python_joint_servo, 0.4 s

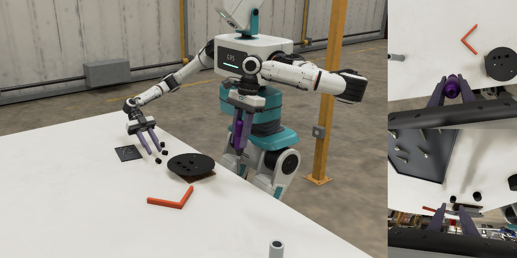R joints 35 44 -46 81 -70 69 97, 461 -124 51, -4 83 -56, -100 -5 0, 38. L joints 94 82 -80 131 -88 94 -128, 360 334 236, 17 0 -98, 5 -100 0, 33. Torso joints 359. Base. Camera 1081 1237 751, -48 -79 -38, -85 52 -2
right.servo_j([0.603, 0.762, -0.803, 1.418, -1.227, 1.201, 1.697])
right.gripper.move(0.038)
left.servo_j([1.649, 1.436, -1.392, 2.292, -1.528, 1.647, -2.237])
left.gripper.move(0.033)
torso.move(0.359)
base.move(0.000, 0.000, 0.000)

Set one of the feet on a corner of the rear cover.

right.servo_j([0.599, 0.756, -0.808, 1.412, -1.234, 1.194, 1.687])
left.servo_j([1.651, 1.436, -1.390, 2.292, -1.526, 1.649, -2.237])
left.gripper.move(0.023)
